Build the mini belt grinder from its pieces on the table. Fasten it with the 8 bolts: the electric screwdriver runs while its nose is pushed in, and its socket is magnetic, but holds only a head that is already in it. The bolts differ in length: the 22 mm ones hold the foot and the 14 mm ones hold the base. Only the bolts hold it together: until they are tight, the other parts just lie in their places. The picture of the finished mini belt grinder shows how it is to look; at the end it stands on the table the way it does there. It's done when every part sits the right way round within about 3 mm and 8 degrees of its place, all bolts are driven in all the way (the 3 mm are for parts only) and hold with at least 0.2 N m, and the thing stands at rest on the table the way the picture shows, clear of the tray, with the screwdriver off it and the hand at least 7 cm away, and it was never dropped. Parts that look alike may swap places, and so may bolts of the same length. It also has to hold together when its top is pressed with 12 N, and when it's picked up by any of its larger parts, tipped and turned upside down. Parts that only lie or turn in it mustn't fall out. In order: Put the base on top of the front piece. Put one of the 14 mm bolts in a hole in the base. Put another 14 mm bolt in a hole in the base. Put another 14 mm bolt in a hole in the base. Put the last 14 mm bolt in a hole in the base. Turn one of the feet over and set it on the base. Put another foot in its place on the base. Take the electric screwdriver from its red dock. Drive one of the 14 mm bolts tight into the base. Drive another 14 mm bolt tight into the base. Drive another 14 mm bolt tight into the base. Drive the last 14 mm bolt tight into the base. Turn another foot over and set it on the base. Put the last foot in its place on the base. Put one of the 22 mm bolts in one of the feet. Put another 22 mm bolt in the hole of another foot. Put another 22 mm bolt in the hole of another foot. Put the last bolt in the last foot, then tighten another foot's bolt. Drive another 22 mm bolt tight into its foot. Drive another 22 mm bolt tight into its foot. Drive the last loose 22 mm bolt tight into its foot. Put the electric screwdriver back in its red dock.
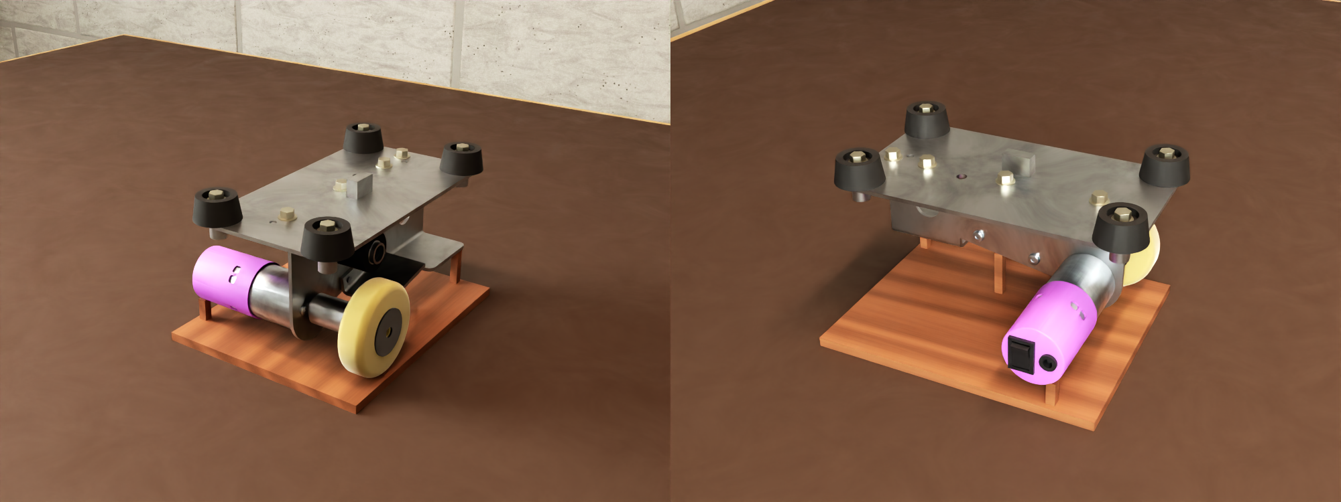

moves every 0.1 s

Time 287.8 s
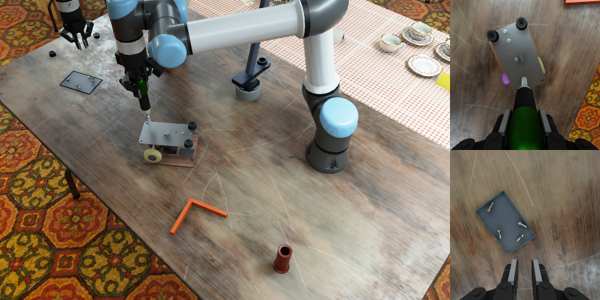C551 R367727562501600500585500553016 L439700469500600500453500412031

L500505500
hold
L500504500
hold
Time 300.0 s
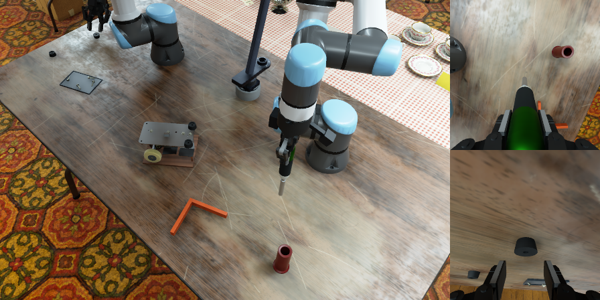C551 R355761640484576437597500476045 L541689397500600500453500412031

hold
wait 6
R500502500
R501505500
R501508499
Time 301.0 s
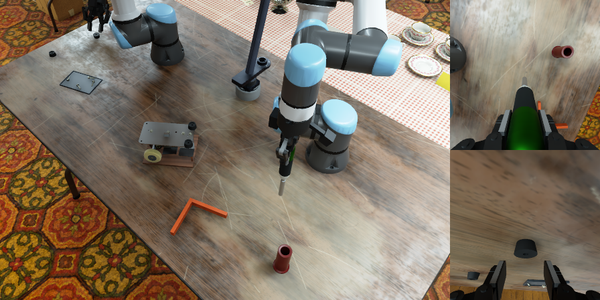C551 R355762640484576437597500476045 L541689397500600500453500412031

R501509500
R500508500
R500506501
R500504501
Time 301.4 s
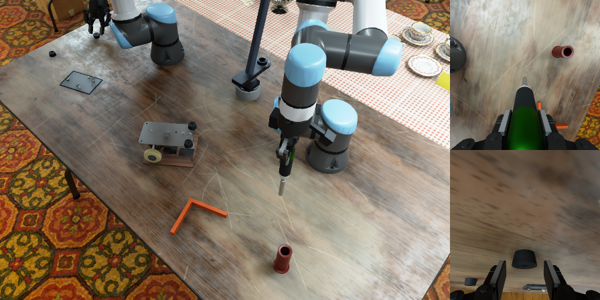C551 R355765640484576437597500476045 L541689397500600500453500412031

R500502500
hold
hold
R500500500500500500460
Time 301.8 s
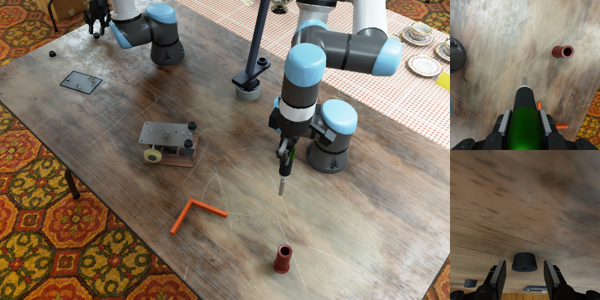C551 R355766640484576437597500476045 L541689397500600500453500412031

R500500500500500500460
R500500500500500500463
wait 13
R500499500
R500497500501500499500
